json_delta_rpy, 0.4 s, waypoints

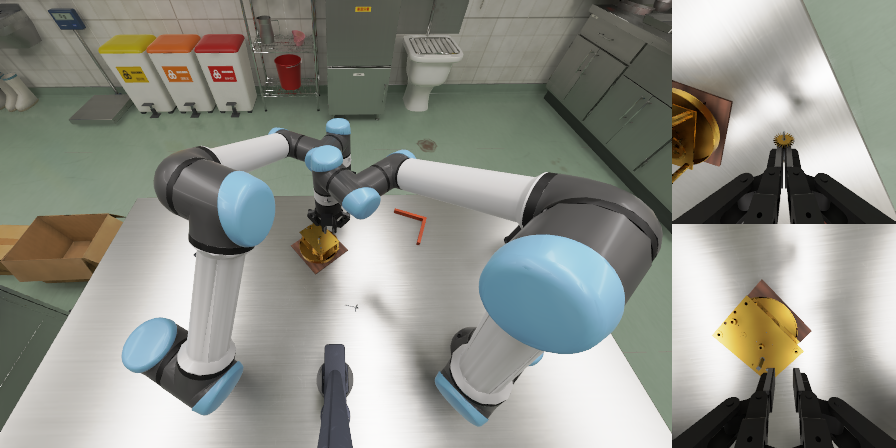R 409 12 170, 1 -1 -100, -11 -99 0, 20. L 609 -35 103, -11 -6 -99, 85 -52 -7, 1. Camera -86 -1 856, 60 -1 -80, -2 -100 0

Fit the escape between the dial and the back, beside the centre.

{"right": {"position": {"x": 15.6, "y": 33.1, "z": -16.3}, "rotation": {"roll": 0.1, "pitch": 0.0, "yaw": 0.0}}, "left": {"position": {"x": -22.6, "y": 35.8, "z": 51.0}, "rotation": {"roll": 7.5, "pitch": 13.1, "yaw": 23.0}, "grip": 0.00}}
